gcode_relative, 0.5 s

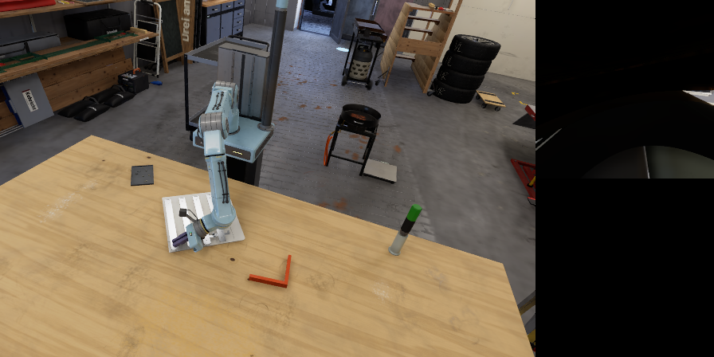R 715 125 784, 54 -68 -49, 78 62 0, 6. Base. Camera 1410 596 1691, -79 -19 -58, -32 94 12

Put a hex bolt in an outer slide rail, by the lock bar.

G91 G1 X2.9 Y-1.5 Z-0.5 A0.0 B0.0 C0.0 S6.5
